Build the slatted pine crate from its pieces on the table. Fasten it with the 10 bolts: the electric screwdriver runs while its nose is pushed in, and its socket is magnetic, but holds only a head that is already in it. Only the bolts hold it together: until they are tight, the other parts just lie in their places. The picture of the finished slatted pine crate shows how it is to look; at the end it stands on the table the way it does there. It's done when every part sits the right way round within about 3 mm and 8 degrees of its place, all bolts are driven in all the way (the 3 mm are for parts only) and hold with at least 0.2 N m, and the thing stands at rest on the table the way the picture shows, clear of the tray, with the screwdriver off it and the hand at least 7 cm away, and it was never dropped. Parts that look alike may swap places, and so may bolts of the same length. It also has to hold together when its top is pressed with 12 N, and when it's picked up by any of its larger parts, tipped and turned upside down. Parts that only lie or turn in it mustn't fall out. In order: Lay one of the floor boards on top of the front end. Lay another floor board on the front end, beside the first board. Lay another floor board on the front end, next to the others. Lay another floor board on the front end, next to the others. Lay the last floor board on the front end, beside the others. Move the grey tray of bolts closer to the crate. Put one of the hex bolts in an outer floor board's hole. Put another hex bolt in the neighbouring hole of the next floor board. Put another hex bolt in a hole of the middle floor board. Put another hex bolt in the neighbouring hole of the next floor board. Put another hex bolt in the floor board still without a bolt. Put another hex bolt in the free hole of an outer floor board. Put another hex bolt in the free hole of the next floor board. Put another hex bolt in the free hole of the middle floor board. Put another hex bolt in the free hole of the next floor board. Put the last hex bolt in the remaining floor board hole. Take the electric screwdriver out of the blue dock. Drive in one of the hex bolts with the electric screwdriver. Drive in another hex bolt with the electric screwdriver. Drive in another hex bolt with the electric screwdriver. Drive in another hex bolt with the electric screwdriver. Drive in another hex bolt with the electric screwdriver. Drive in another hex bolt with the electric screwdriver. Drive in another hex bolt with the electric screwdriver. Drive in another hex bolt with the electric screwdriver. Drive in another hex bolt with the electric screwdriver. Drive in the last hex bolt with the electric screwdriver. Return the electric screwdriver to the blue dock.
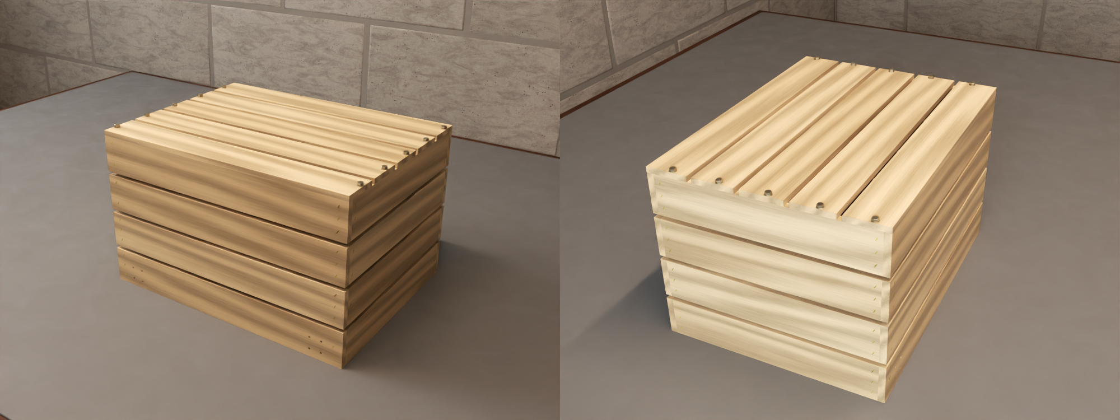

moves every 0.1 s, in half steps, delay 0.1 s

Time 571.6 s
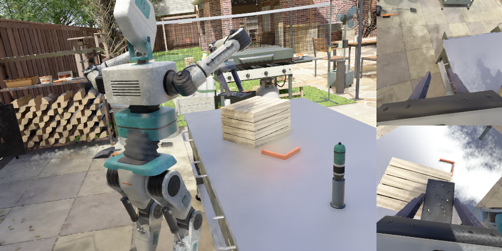C516 R550583659529591470428500431096e549513611 L438578763527587542596474493055e347545720

R500492492500502500500 L510498498502502500500 B500500418
R501494494 L507500496500502500500 B500500417
R499494496 L503500497 B500500416
R498494498 L502500500 B500500416
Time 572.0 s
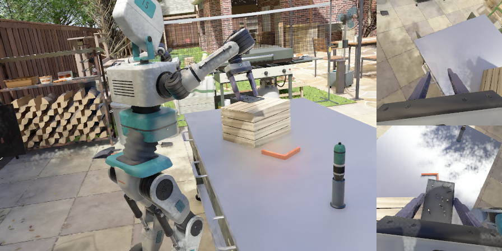C516 R559583620519591462410500455096e544513571 L484578753538587532590474464055e388545740

R498494498 B500500417
R498494500 L498498500 B500500417
R498494502 L496498501 B500500418
R499494504 L494498501 B500500420
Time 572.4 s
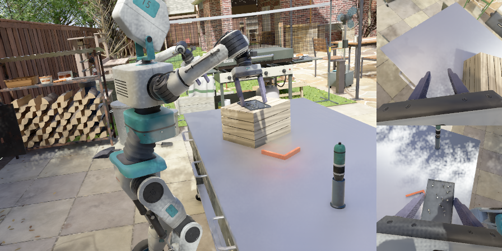C516 R558583589510591459403500477096e534513549 L515578737544587523579474445055e415545745

R499492506 L493500504 B500500422
R500492510 L491500506 B500500424
R500494510498498500500 L492500508500498500500 B500500427
R502494510 L492498508 B500500430
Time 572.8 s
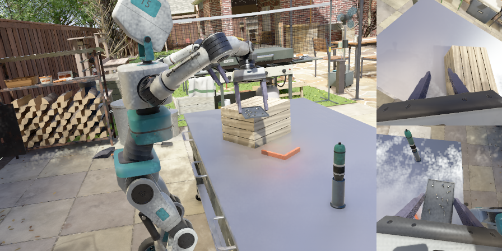C516 R550583560500591458400500500096e517513526 L541578713549587512564474428055e447545745

R503494512500498500500 L492498510500498498500 B500500433
R503494514500496500500 L490498512500496498500 B500500436
R505494515 L489500515500496500500 B500500440
R507494515500496498500 L489500517 B500500445
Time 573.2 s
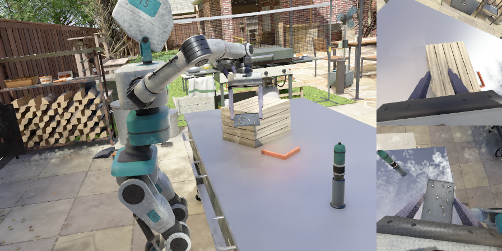C516 R539583538492590458402500518096e499513511 L559578690550586503550474417055e473545739

R510494516 L488500519500496500500 B500500450
R510494516500496500500 L488500519 B500500454
R510494518500496500500 L490500521500496500500 B500500459
R512494518500496500500 L490500521500496500500 B500500464
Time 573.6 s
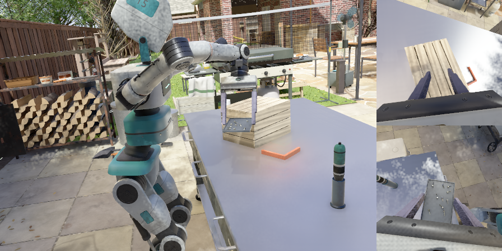C516 R529583525487591460405500530096e484513503 L568578674550587497539474412055e490545732

R514494517500496500500 L489498523500496500500 B500500469
R512494518500496500500 L489498525500496500500 B500500475
R515494519498494500500 L489500525500494500500 B500500481
R515494519498494500500 L487500525500494500500 B500500486
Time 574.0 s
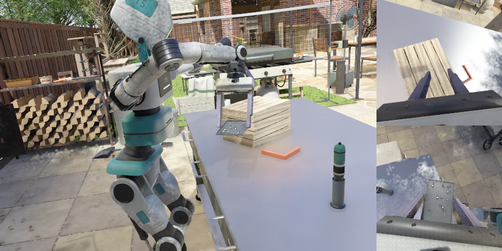C516 R525583519485591461407500536096e476513501 L571578666550587494534474410055e498546728

R515494519500496500500 L490500527500494500500 B500500492
R515494519500496498500 L490500527
R514494517500494498500 L489500525500496500500
R511492514 L492500518
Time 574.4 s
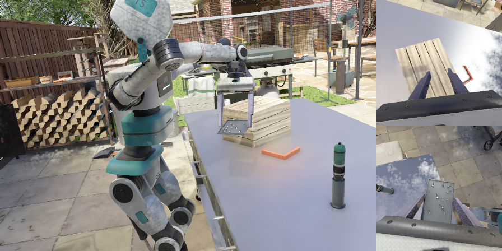C516 R527583522486591460406500533096e477513504 L570578669550587495536474410055e496546729

R506494507 L496500509500498500500
L497500503
hold
hold
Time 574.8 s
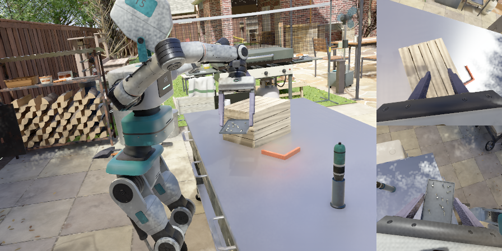C516 R527583523486591460406500533096e478513504 L569578670550587496537474411055e495546730

hold
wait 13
R500498502
R500516502
R503536503
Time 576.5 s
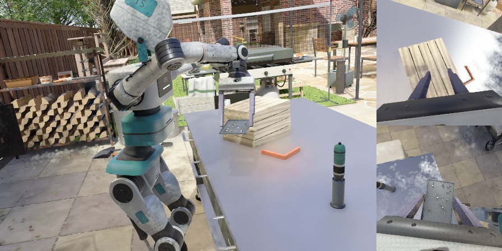C516 R528585523487591460406501533096e478514504 L569578670550587496537474411055e496546730

R503554503
R503564503
R503570505
R505570505
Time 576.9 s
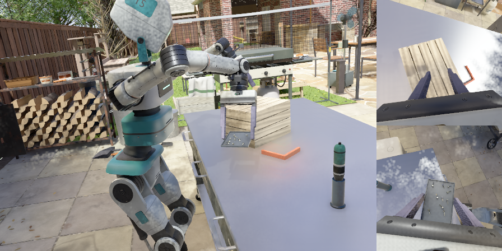C516 R528598523486591460406501533096e481518504 L569578670550587496537474411055e496546730

R505570503
R505568503500498500500
R505566503
R504566501
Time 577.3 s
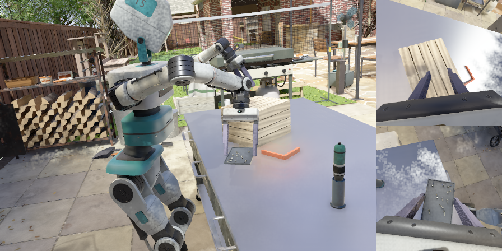C516 R530617523487590460405500532096e486528505 L569578670550587496537474411055e496546730

R505568503
R503568503
R503564503e518534515
R503558503
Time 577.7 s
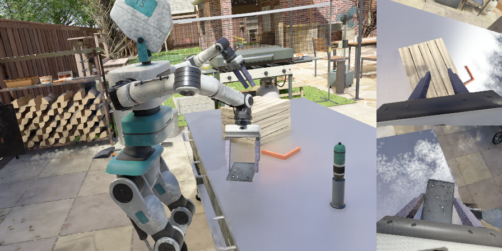C516 R531633524486591460405500532096e490537507 L569578670550587496537474411055e496547730

R502546502
R500538502
R500532502
R500528502
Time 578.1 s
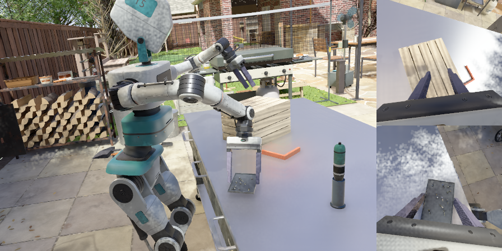C516 R531643524487591460405500532096e492542508 L569578670550587496537474411055e496547730

R500518502
R500510502
R500506502
R498506500
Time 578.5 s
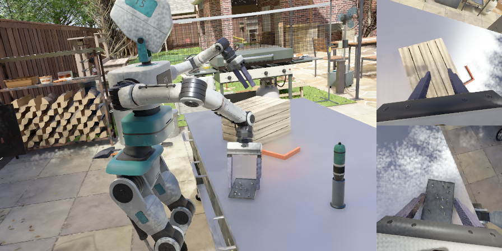C516 R531648524487591460405500532096e493546510 L569578670550587496537474411055e496547730

hold
hold
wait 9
R500500500500500500514
hold
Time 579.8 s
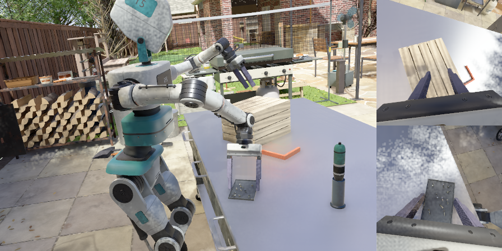C516 R531649524487591460405500532096e493547510 L569578670550587496537474411055e496547730

hold
hold
hold
R500488500
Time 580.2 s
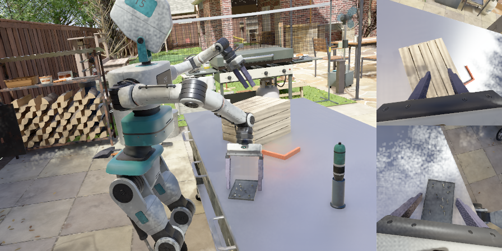C516 R531649524487591460405500532110e493547510 L569578670550587496537474411055e496547730

R500468500
R498448500
R496436501
R496422501e488450492
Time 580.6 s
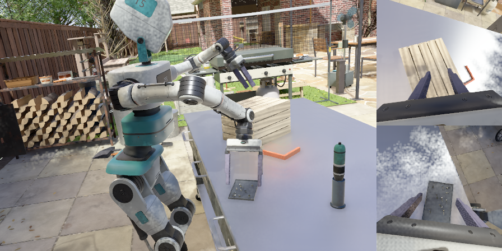C516 R531640524487591460405501532110e491540507 L569578670550587496537474411055e496547730

R496410499
R496404499
R494402499
R496404499
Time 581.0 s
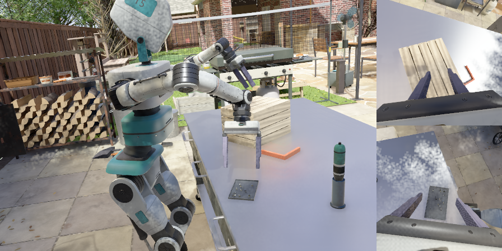C516 R530623524487591460405501532110e488531505 L569578671550587496537474411055e495546730

R496406499
R496406501
R496408501
R496418499
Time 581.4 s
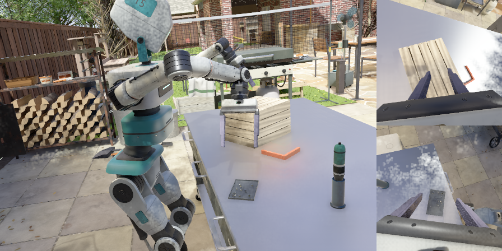C516 R529602524487591460405501532110e483521504 L569578670550587496537474411055e495546730

R498430498
R498446500
R498462500
R498480500e495486507
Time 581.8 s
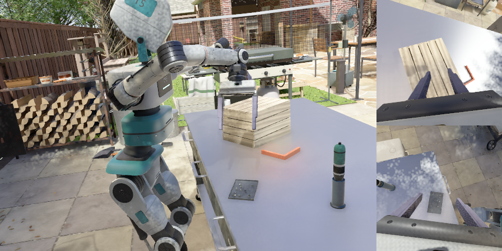C516 R528586524487591460405501532110e479515504 L569578670550587496537474411055e495546730

hold
R500498500
hold
hold
hold
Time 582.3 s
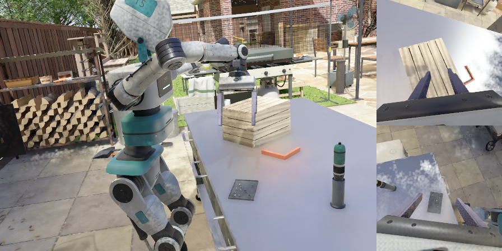C516 R528583524487591460405500532110e478513505 L569578670550587496537474411055e496546730

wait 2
B500500502
R503500505500498500500 L497500507500498500500 B500500508
R511500512500496500500 L492500518500496500500 B500500515
R512500516500496500500 L491500523500496500500 B500500514
R504500507 L496500509
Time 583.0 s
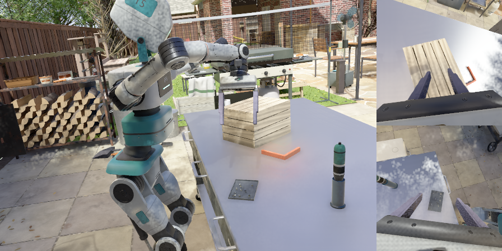C516 R531583527488591459404500528110e482513508 L567578675550587498540474412055e491547732

R494500491500502500500 L505500487500502500500
R490502482500504500500 L510500479500504500500
R493500489 L507500486
R497500497500502500500 L503500495500502500500
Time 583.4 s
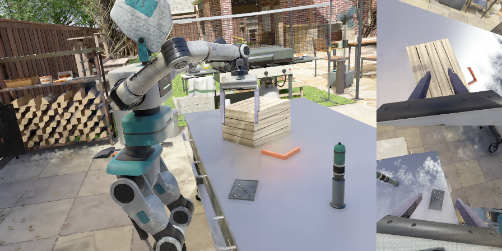C516 R531583528488591459404500528110e482513507 L567578676550586498540474412055e491547732

R498500498
hold
hold
hold
